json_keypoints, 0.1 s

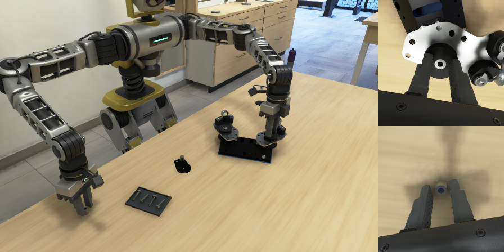R 317 -533 24, 0 0 -100, 34 -94 0, 24. L 581 54 98, 1 0 -100, 11 99 0, 24. Base. Camera 919 -796 638, -55 66 -51, 77 64 0
{"right": {"points": [316.3, -533.7, 143.7, 309.4, -512.5, 23.7, 324.1, -553.9, 23.6]}, "left": {"points": [580.4, 53.8, 217.6, 583.5, 75.6, 97.6, 578.8, 31.7, 97.6]}, "base": [0.0, 0.0, 0.000]}

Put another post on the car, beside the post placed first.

{"right": {"points": [316.2, -533.6, 140.7, 309.3, -512.4, 20.8, 324.0, -553.7, 20.7]}}
